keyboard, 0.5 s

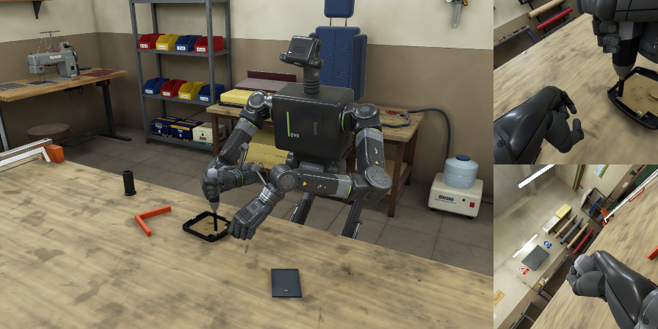R -110 527 1077, 0 -6 -100, -99 -12 1, 0, tips 35 64 102, 20 37 69, 6 35 69, -9 31 65, -21 29 64. L -24 676 1058, -17 96 20, 78 0 62, 3, tips 17 -34 106, 18 -60 108, 7 -43 74, -10 -40 66, -21 -39 59. Base. Camera 734, -1 39 92, 100 2 0

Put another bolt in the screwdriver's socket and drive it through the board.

R> a1 f6 w1 thumb 1 -2 1 middle -1 0 0
